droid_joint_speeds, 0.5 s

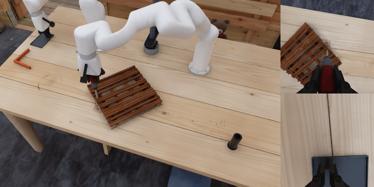R joints -68 13 -16 135 9 45 4, 105 -712 37, 3 21 -98, 100 -9 1, 9. L joints 30 41 27 64 -18 78 63, 514 -141 219, 2 0 -100, 15 -99 1, 32. Camera 1209 348 1122, -59 -21 -78, -32 95 -1

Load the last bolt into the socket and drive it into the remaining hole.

[0.00, 0.02, 0.01, 0.02, 0.02, -0.05, -0.02, 1.00, 0.00, 0.01, 0.00, 0.02, 0.00, -0.03, 0.01, 1.00]
